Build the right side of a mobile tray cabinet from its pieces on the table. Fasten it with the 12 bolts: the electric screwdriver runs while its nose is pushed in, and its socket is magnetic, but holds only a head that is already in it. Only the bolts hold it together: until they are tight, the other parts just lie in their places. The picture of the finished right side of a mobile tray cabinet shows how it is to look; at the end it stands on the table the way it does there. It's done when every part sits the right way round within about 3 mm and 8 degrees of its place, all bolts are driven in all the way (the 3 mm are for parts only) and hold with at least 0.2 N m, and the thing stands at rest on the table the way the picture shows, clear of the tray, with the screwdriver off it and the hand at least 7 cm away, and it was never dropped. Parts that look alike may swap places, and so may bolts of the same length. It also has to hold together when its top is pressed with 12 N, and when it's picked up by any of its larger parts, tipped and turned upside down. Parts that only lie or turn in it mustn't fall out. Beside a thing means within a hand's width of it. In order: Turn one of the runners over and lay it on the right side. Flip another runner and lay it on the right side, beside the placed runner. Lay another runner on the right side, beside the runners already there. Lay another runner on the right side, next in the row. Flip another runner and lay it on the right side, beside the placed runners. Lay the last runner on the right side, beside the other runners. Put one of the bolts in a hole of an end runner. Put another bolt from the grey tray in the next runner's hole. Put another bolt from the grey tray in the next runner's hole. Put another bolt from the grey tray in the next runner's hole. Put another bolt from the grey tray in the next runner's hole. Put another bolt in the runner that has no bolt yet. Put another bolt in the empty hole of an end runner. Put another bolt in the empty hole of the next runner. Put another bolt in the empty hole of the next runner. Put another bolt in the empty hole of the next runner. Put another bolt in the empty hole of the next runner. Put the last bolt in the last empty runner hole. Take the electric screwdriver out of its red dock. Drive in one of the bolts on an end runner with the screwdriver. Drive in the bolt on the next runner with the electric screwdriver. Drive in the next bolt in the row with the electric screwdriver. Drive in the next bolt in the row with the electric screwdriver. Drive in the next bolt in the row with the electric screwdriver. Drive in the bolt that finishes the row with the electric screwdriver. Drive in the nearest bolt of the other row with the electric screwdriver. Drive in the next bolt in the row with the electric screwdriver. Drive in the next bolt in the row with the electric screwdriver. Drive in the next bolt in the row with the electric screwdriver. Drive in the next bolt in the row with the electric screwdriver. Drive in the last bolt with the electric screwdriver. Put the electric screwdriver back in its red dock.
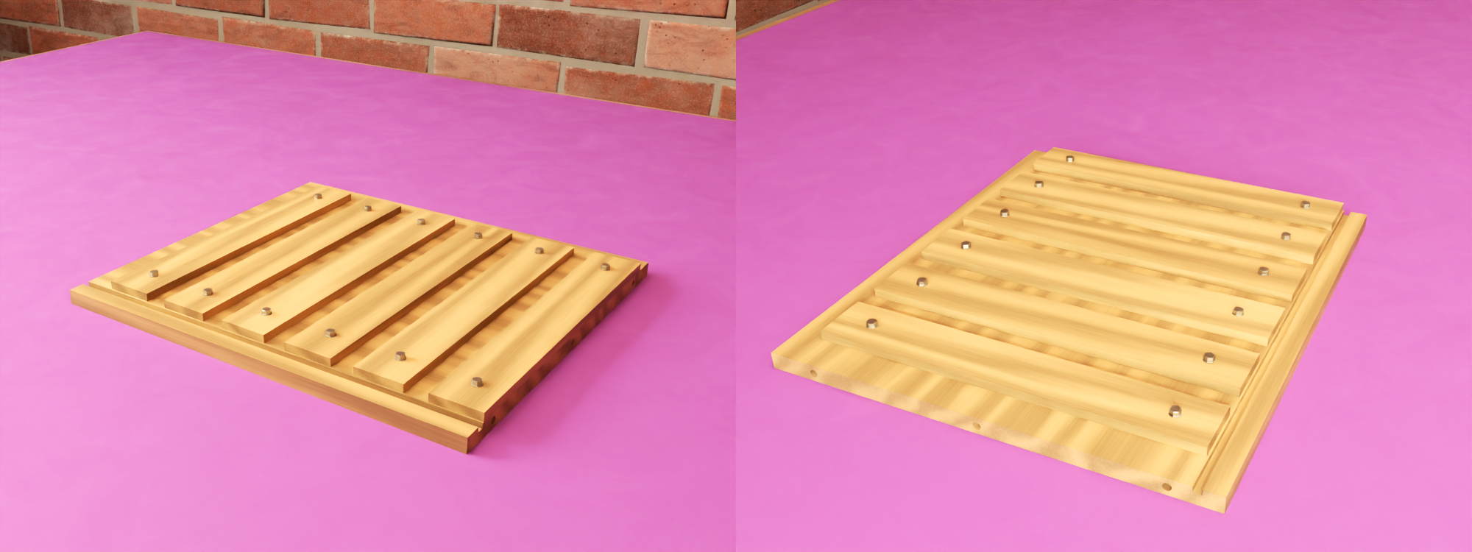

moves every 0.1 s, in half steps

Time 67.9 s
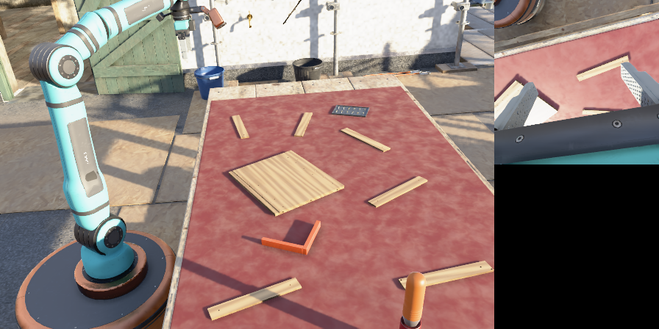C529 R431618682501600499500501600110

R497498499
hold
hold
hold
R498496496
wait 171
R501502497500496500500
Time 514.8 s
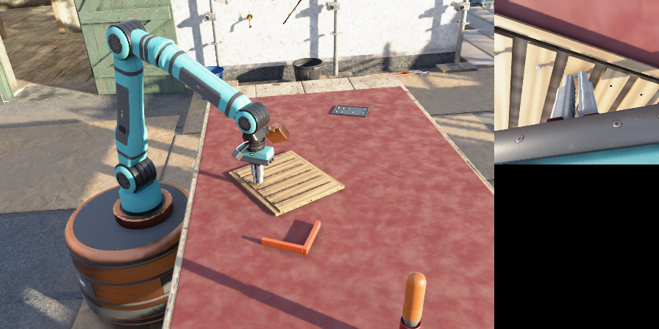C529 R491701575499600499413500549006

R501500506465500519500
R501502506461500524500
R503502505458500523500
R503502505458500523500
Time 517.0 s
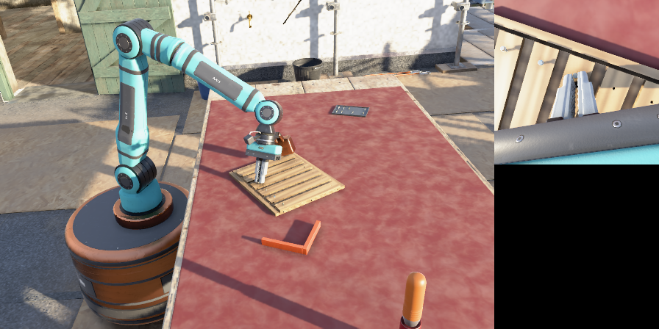C529 R492702576479591463413500549006

hold
hold
hold
hold
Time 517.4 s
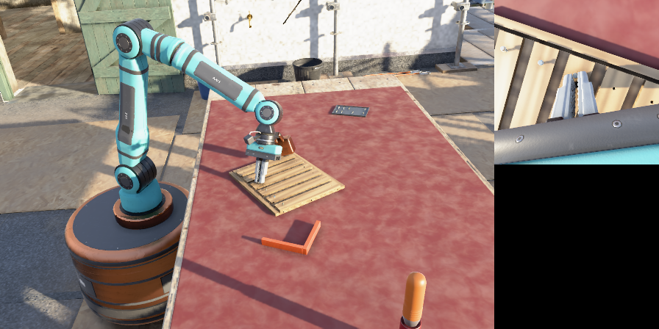C529 R492702576479591463413500549006

hold
hold
hold
hold
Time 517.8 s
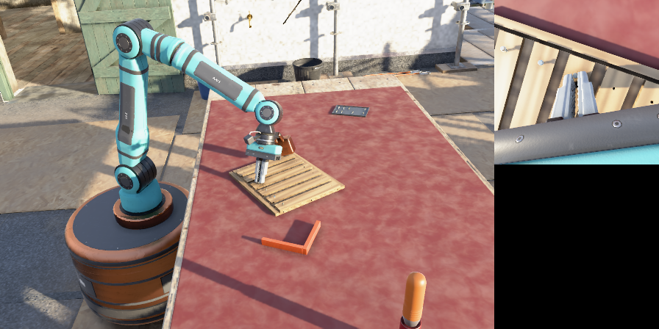C529 R492702576479591463413500549006

hold
hold
hold
hold
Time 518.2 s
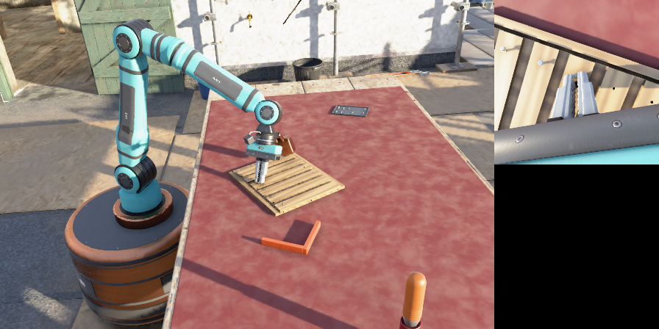C529 R492702576479591463413500549006

hold
hold
hold
hold
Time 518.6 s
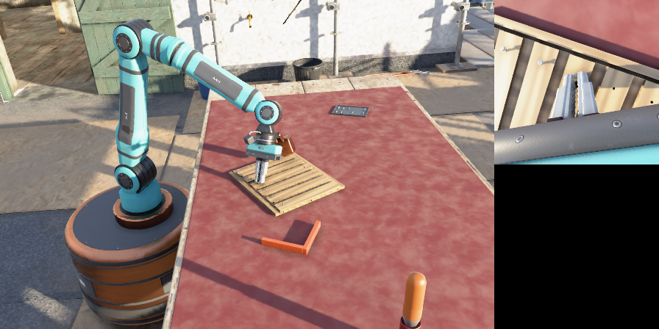C529 R492702576479591463413500549006

hold
hold
hold
hold
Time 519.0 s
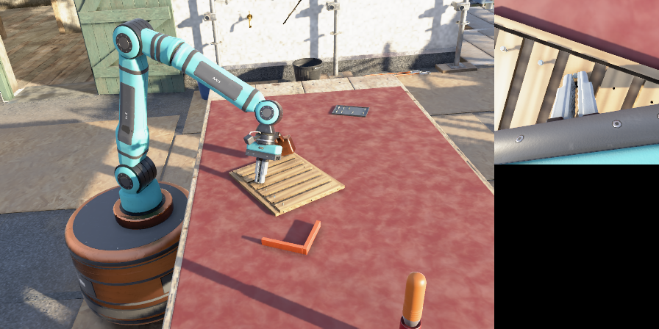C529 R492702576479591463413500549006

hold
hold
R499496503502500499514
R499498503502500499503
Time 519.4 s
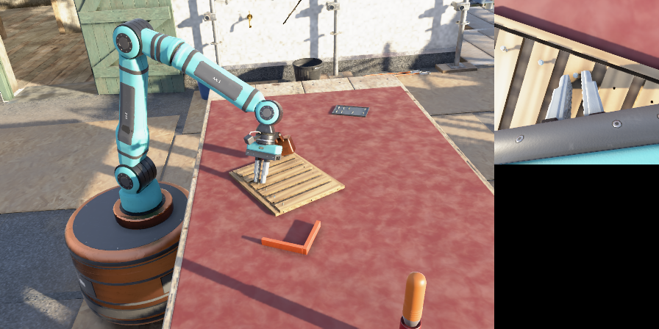C529 R492702576479591463413500549020

hold
hold
R496498502499500498507
hold
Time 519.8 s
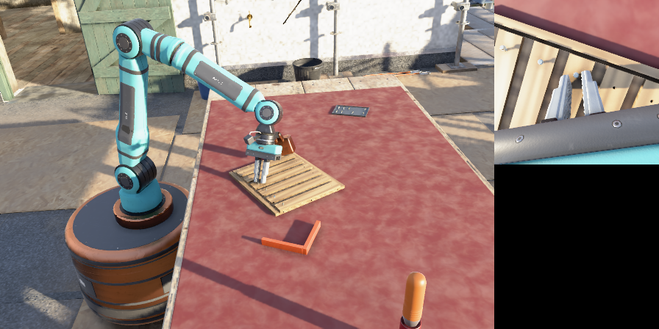C529 R492702576479591464413500549015

hold
hold
R498494501
R502482504
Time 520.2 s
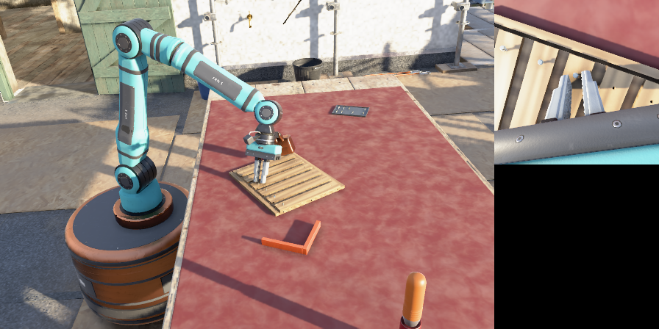C529 R492702576480591463413500549015

R504468507
R505456511
R505454511
R502462508
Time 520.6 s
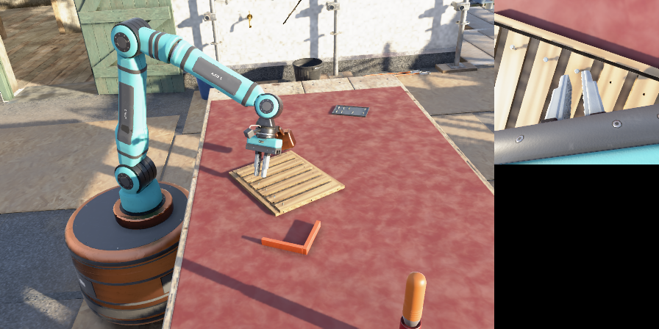C529 R493696577480591463413501549015

R501476506
hold
hold
hold
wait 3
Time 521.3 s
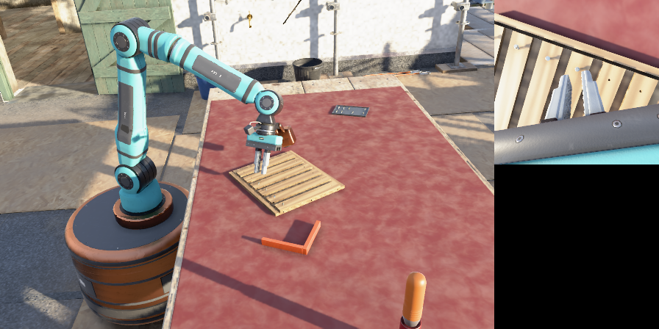C529 R493694578480591463413500549015

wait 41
R499496503
R504498512500506500500
R511498523502512499500
R522500545504524498500
R534500564505534497500
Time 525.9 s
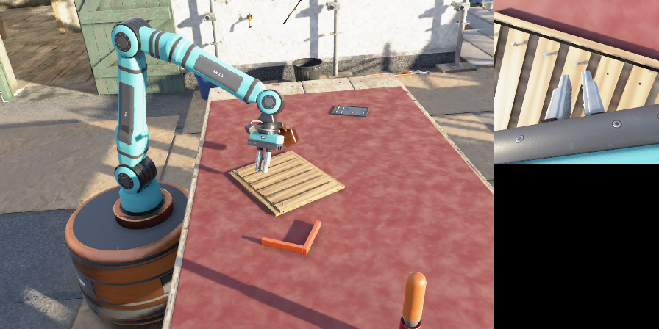C529 R494694580479591464415500552015

R541500578504544496500
R547496586504548496500
R552494592504550496500
R558492596506552495500
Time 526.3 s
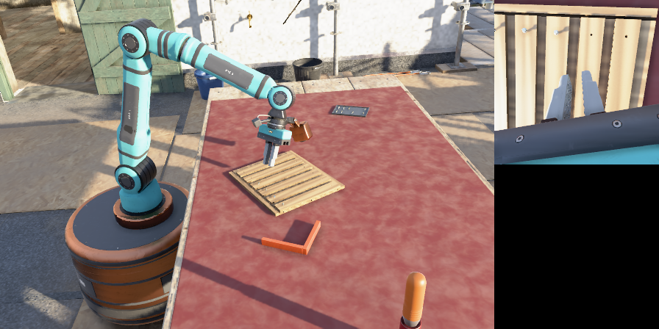C529 R501694591474592472429501570015

R562492599505552493500
R563492601505552493500
R560492600504552494500
R558492599504552494500
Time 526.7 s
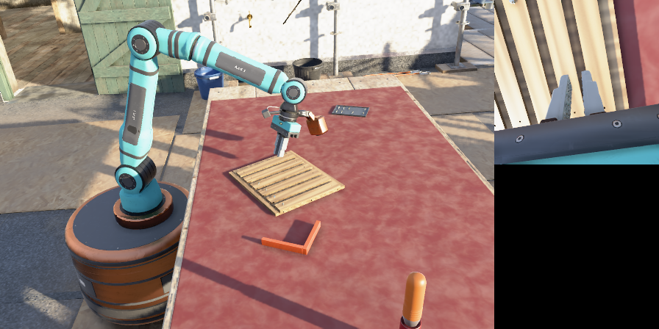C529 R511694608470594483454501589015

R558492596503552492500
R560494595503552492500
R563496592503552492500
R562498590503552492500
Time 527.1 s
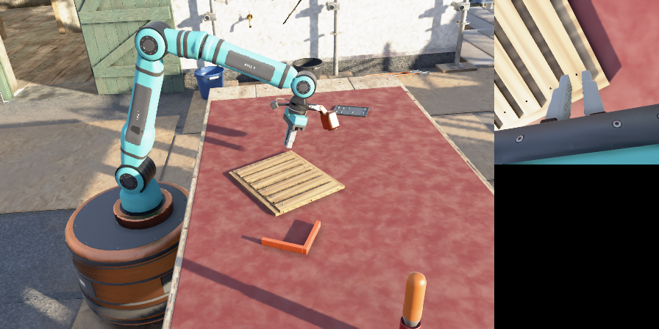C529 R521693623471595493481502598015

R561500588503550492500
R558500590501550493500
R558498590500548491500
R556498591498548492500
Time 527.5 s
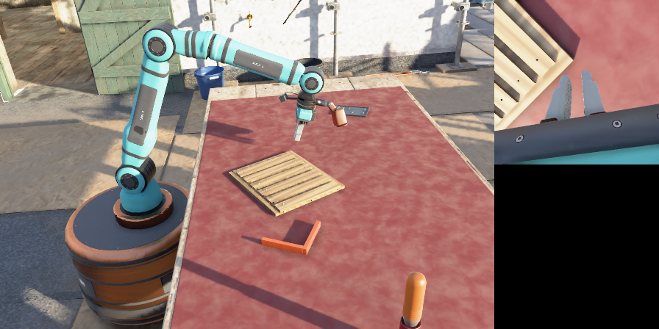C529 R529693634474596500505501600015

R558496590498548492500
R558496590498550492500
R558496592498550492500
R560498591498550492500
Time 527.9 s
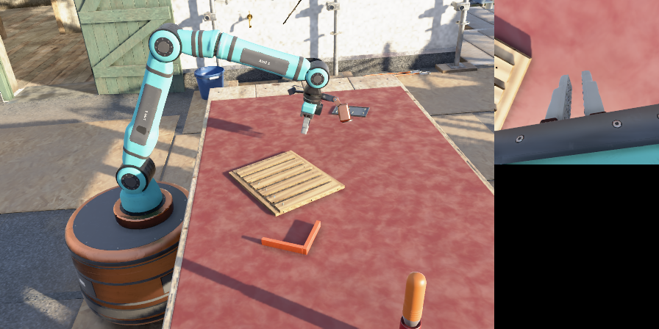C529 R538693648479598505531502595015

R559500589499550494500
R559502587499550494500
R560500586496548493500
R559498589496548493500
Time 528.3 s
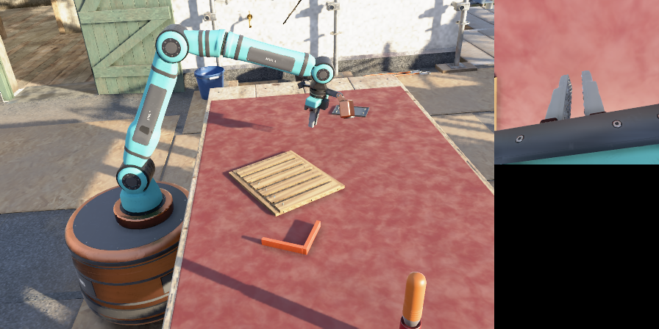C529 R548694664485598509558501582015

R559496589495548494500
R559494587496550496500
R558494585496550496500
R559496587496550496500
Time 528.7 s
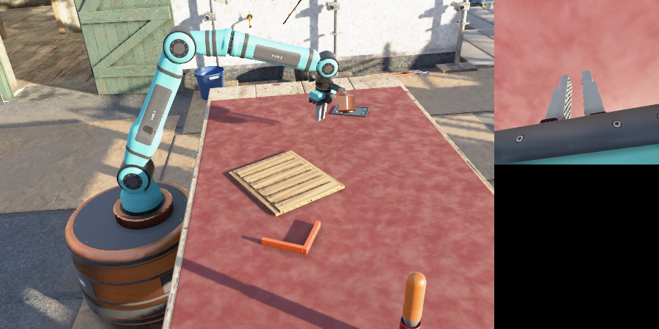C529 R556693676490599509575501566015

R561500588495550494500
R559502589493550495500
R560504586494552496500
R560506586494552496500
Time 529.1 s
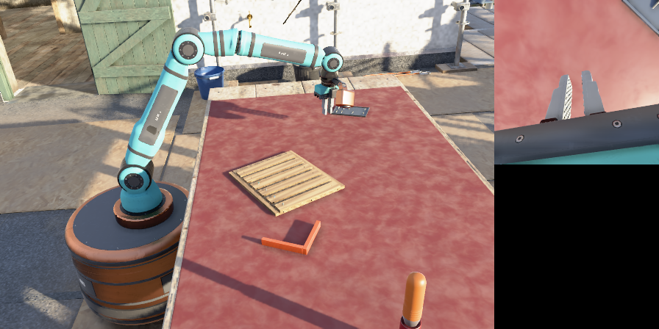C529 R566694690495600508590501543015

R560502586494552496500
R559502584494552496500
R558504585493552499500
R555508584493550499500
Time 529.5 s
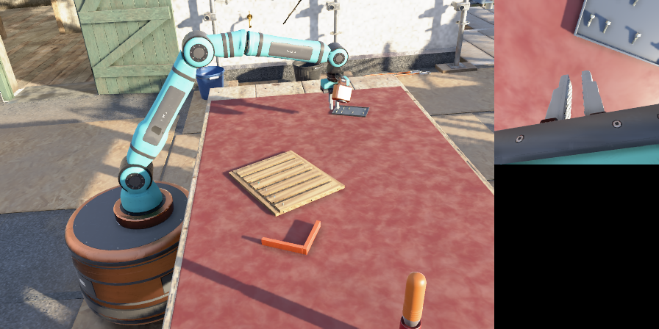C529 R576695705499600504599500512015

R553508581494548501500
R551508577494546501500
R548512575496544500500
R544516567496542500500
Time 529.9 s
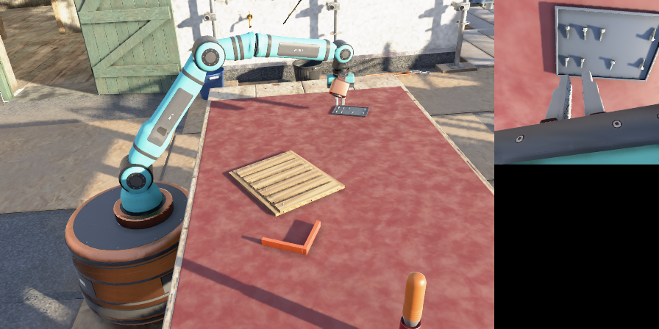C529 R584696716500600501599500490015

R532516551496532500500
R520514532497520499500
R510508515500510500500
hold
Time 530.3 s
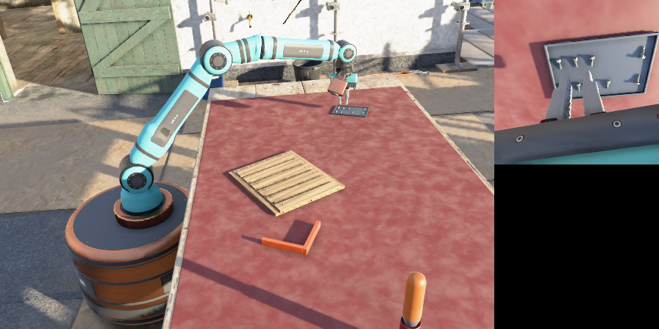C529 R589699724500600499596499472015

R501500502500502500500
R500498500
hold
hold
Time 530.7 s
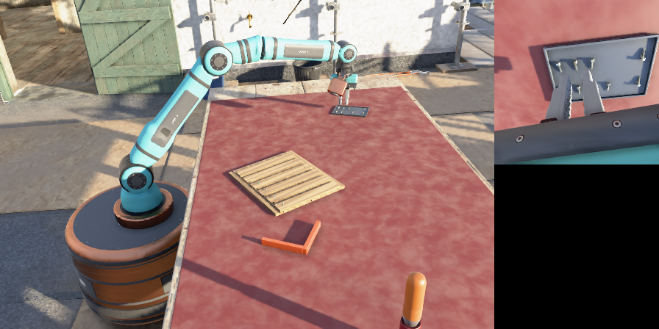C529 R590700725500600498596499472015

hold
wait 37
R501498502502500499497
R503508510502502499500
R506516517
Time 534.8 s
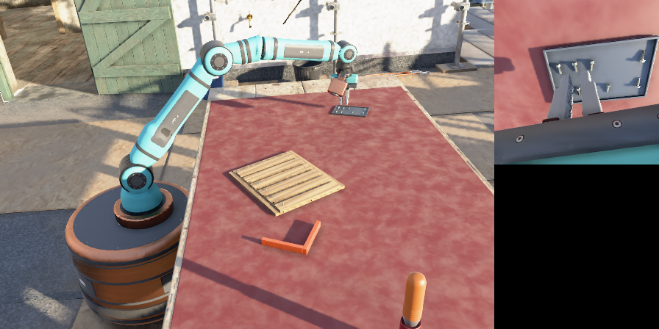C529 R590700725500600499596499472012

R508526521500504500500
R507528519
R502524513
R498518505500500500503
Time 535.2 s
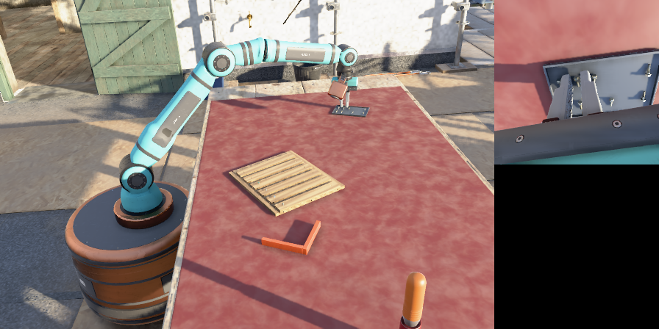C529 R591704728500600499595499470012

R496510502
R497506499500500500496
hold
hold
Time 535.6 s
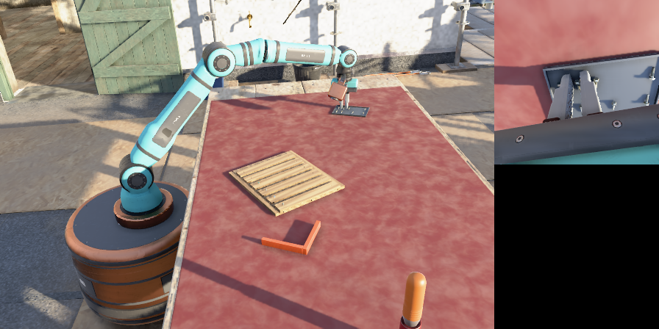C529 R591706729500600499595499470011

hold
R499498498500500500489
hold
hold
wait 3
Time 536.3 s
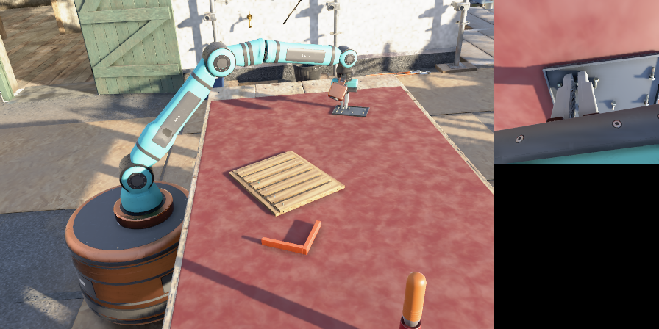C529 R591706729500600499595499470006

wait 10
R495488494
R492476484500498500500
R483460461500492500500
R476446438502486499500
R464444409502480499500
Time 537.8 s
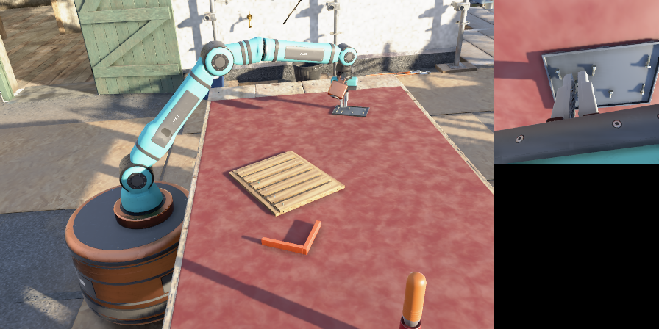C529 R589702724500600499596500473006

R454448384500478500500
R447460366500474500500
R445468357498472501500
R445476356500470500500
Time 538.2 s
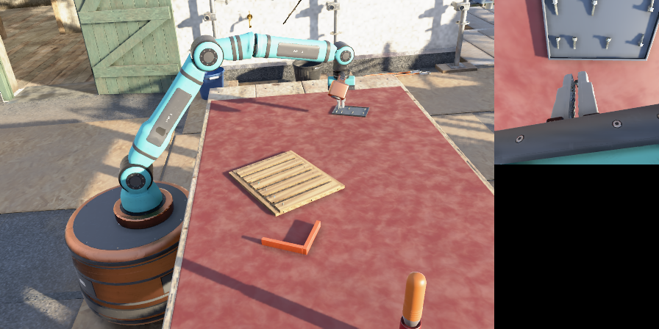C529 R582696706500600499599500486006

R445484357499470498500
R446490359499470498500
R447492361497472499500
R446496364498472501500
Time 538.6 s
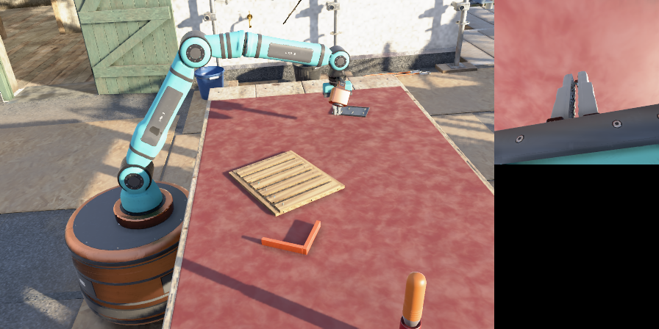C529 R574694684501600499600499502006

R446500368498472501500
R445502366500470500500
R446504364500470500500
R445508357500470500500
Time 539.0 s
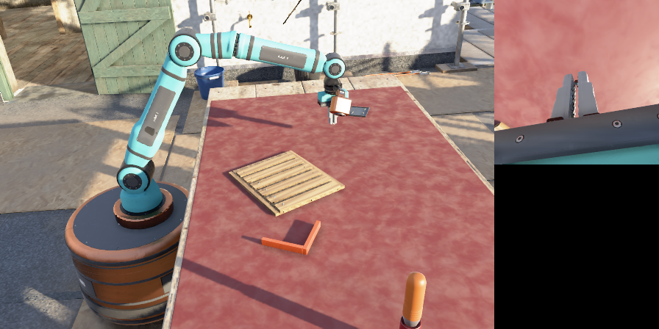C529 R567694663500600499598500518006

R446516355498470501500
R446526359497472499500
R448534372497474499500
R453544396497478499500
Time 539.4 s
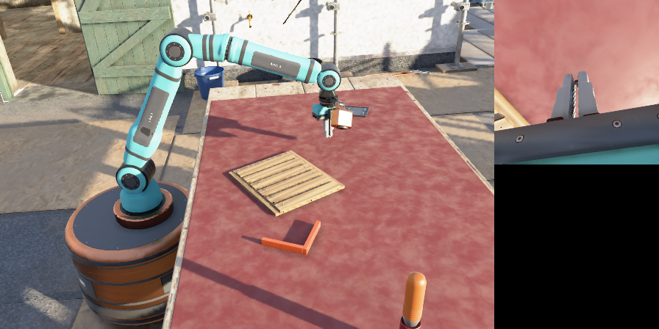C529 R559698641500600499594500533006

R461550421500482500500
R473546451
R485536474
R493520490
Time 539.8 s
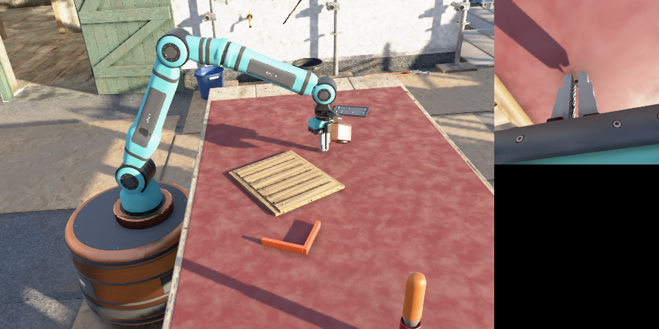C529 R554705630500600499591500541006

R497510499497500499507
hold
R499500503500500500514
R499498503500500500504
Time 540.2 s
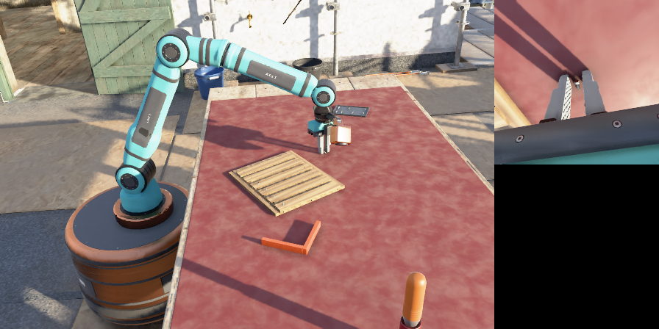C529 R554707630500600499591501541020

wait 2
R498498501
hold
R500496500
R501488497496500497500
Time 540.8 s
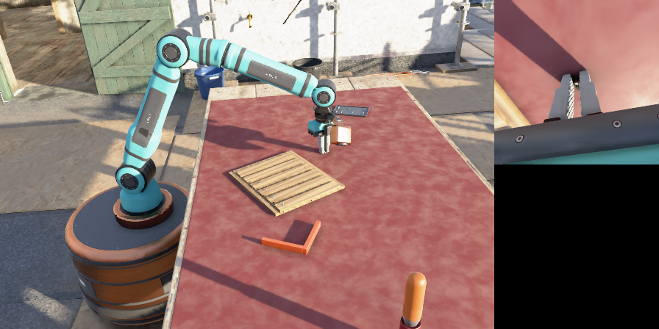C529 R554707630500600499591501541010

R503476492491500495503
R505466487482500491500
R508460480472500489500
R509464482471500487500
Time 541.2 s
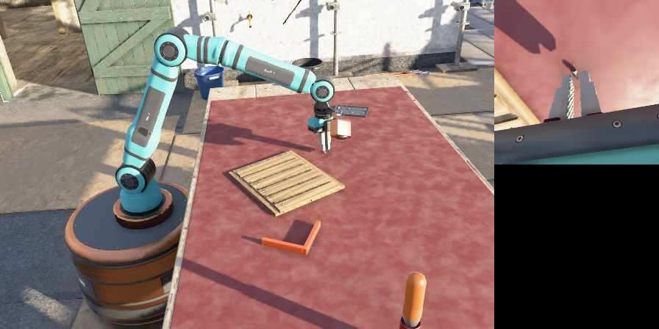C529 R555702628504599489591500541013

R508472485475500490500
R505482491483500493500
R502490495
hold
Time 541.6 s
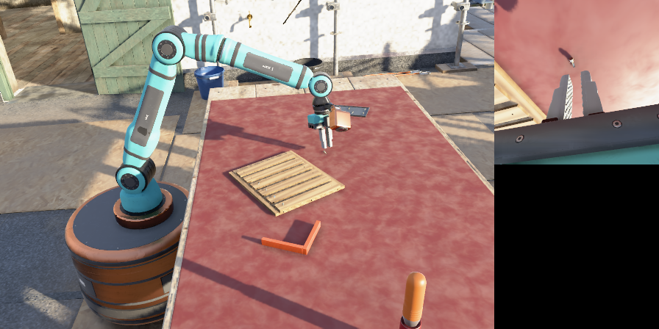C529 R556700626508598480591501541013

hold
hold
R498496501
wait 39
R498498501495500498500
R497498504488500495503
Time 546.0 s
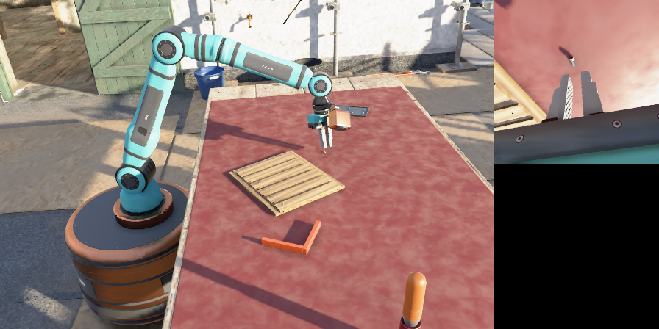C529 R556700626509597479591501541015

R496500504478500491500
R492502506466500485495
R490502507458498483500
R492502506454498478500
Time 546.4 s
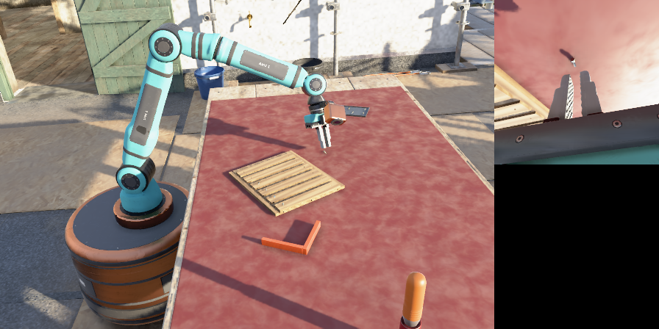C529 R555700627516592463591501541011

R495502507452498479500
R495504507451500477500
R496506506451500477500
R497508508451500477500
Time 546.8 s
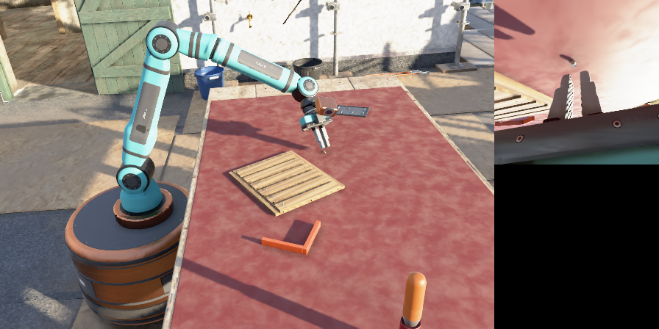C529 R555701628525579444591501541011

R496510506457500481500
R497512504465498484500
R498512501477498489500
R499510498
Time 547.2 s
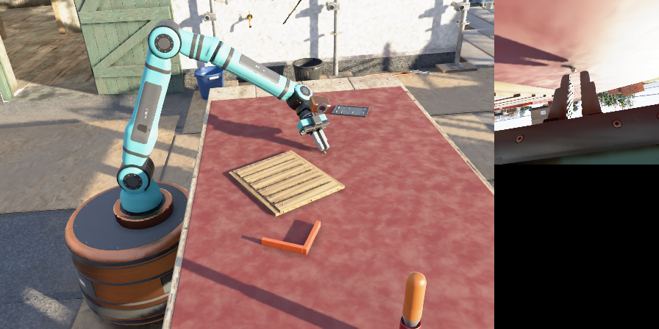C529 R555703629532563430591500542011

R499508498495500498500
R499508498
hold
R500504500
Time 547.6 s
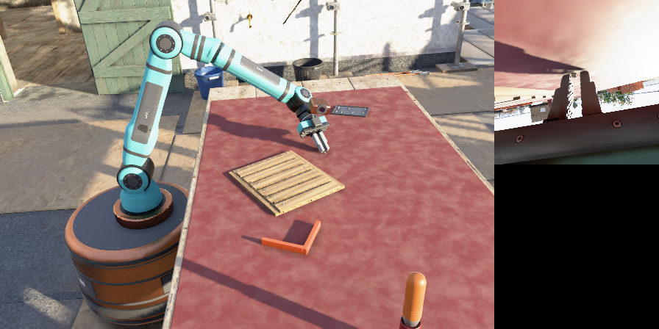C529 R555705629533561428591501542011

hold
hold
R498500501
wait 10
R497502499
hold
R499504498
hold
R498498501500500500500
R497498499
hold
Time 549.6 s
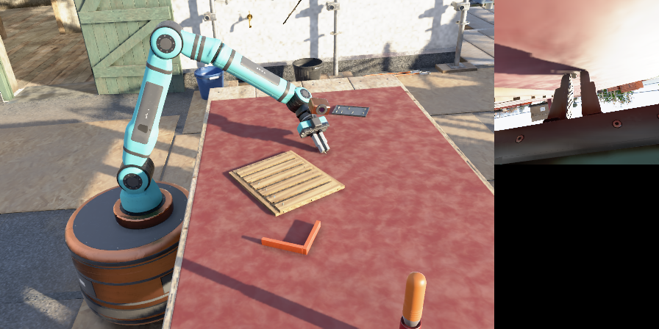C529 R555705629533561428591500542011

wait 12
R499498498
hold
R500498500501500502488
hold
hold
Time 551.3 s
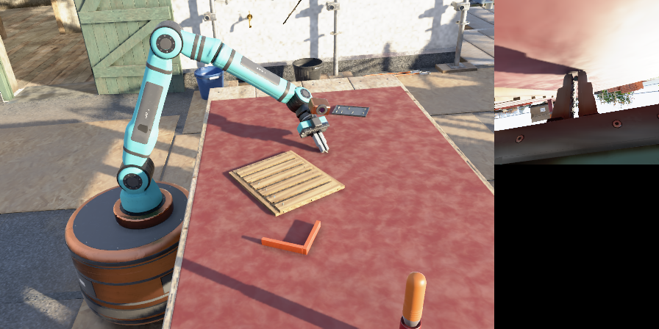C529 R555705629533561428591501542006

hold
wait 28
R497492499
R493482495502500499500
R480466487507500501500
